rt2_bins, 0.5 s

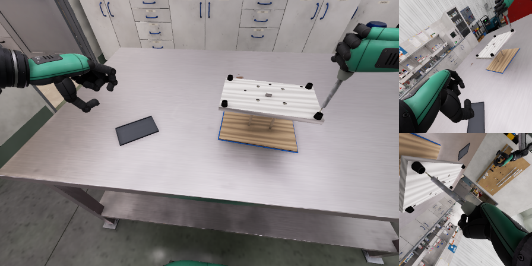R 599 -268 322, 99 7 -9, -8 98 -15, 0, tips 35 64 103, 20 39 66, 5 37 66, -9 34 62, -22 32 59. L 455 268 250, 25 -22 -94, -78 53 -33, 17, tips 17 -24 107, 17 -70 108, 7 -43 74, -10 -40 66, -21 -39 60. Base. Head 7 39. Camera 158 10 492, 65 9 -75, 11 -99 -2

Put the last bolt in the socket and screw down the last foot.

0 128 128 128 129 129 128 255 128 128 128 128 128 128 128 128 128 128 128 128 128 128 128 126 131 131 131 123 129 209 128 128 128 128 128 128 128 128 128 128 128 128 128 128 128 128 128 128 128 128
